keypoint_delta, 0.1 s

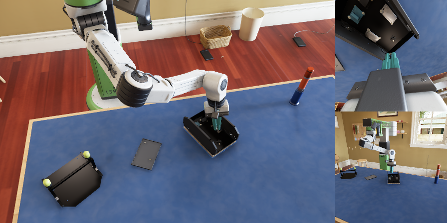R 212 921 721, 13 98 -18, 99 -12 2, 5. Base. Camera 1819, 0 75 66, 100 0 0

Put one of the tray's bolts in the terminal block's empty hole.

R526518515497494478487499487
